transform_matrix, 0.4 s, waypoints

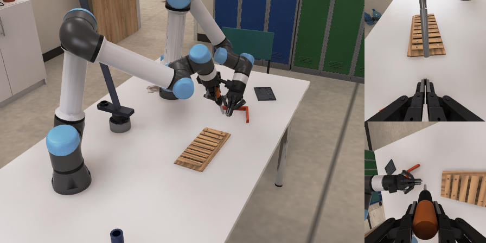R 435 126 221, 3 54 -84, -1 -84 -54, 33. L 446 281 54, -2 -72 -69, -100 7 -5, 2. Camera 1014 -1300 1013, -40 76 -52, 89 45 -2
right matrix: 0.999 -0.015 0.033 0.435 -0.030 -0.843 0.536 0.126 0.020 -0.537 -0.843 0.221; gripper: 0.033
left matrix: -0.085 -0.996 -0.016 0.446 -0.690 0.071 -0.720 0.281 0.719 -0.051 -0.693 0.054; gripper: 0.002

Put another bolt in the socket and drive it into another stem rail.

right matrix: 0.999 -0.016 0.033 0.435 -0.031 -0.842 0.539 0.126 0.019 -0.539 -0.842 0.222; gripper: 0.015
left matrix: -0.014 -1.000 -0.027 0.437 -0.646 0.029 -0.763 0.253 0.763 0.006 -0.646 0.064; gripper: 0.000
